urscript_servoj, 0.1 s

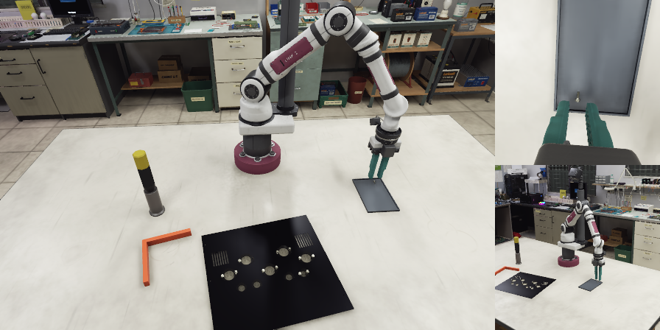R joints -70 42 104 -11 39 59, 143 379 34, 0 0 -100, 1 -100 0, 18. Camera 883 -28 675, -78 -1 -62, 2 100 -3
servoj([-1.2133, 0.7383, 1.8090, -0.1882, 0.6865, 1.0313])
rq_move(198)

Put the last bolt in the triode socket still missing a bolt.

servoj([-1.2133, 0.7408, 1.8082, -0.1886, 0.6854, 1.0321])
rq_move(220)
